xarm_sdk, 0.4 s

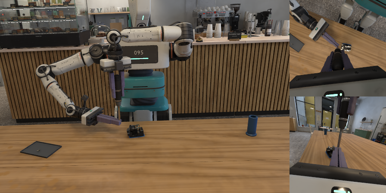R 373 -102 69, 34 93 -10, 94 -34 0, 2. L 380 -91 211, -1 -1 -100, -50 86 0, 31. Base. Camera 1406 72 552, -94 -4 -33, -3 100 -4
right.set_servo_cartesian([373.4, -101.6, 69.1, 178.4, -84.0, 71.6])
right.set_gripper_position(12)
left.set_servo_cartesian([379.9, -90.8, 211.3, -179.8, -1.0, -149.8])
left.set_gripper_position(203)
base.move(0.0, 0.0, 0.0)

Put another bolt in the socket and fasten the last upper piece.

right.set_servo_cartesian([372.7, -101.7, 71.8, 177.6, -84.8, 72.5])
right.set_gripper_position(18)
left.set_servo_cartesian([380.2, -91.0, 216.4, -179.7, -0.4, -149.7])
left.set_gripper_position(138)
